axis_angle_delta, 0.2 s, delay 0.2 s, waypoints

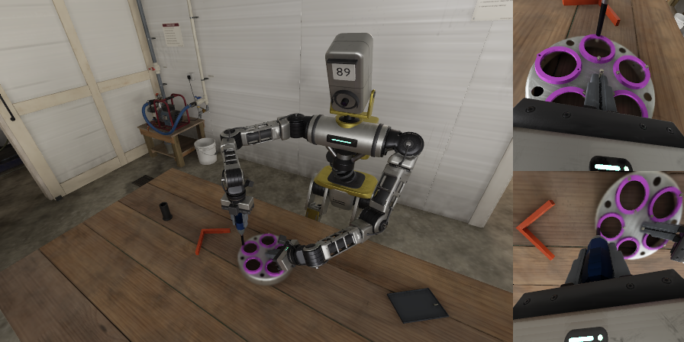R 485 -242 167, 1 0 -100, -25 97 0, 33. L 475 -123 49, -3 -85 -52, -100 3 0, 2. Base. Camera 1021 246 854, -68 -50 -54, -55 83 -7

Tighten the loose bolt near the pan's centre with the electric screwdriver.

right position: 0.0 -0.1 -0.4; rotation: 0.13 0.63 0.77 0.5; gripper: 2.3
left position: 0.0 0.1 -0.5; rotation: 0.98 0.10 0.15 0.8; gripper: 0.0
base: 0.0 0.0 0.0
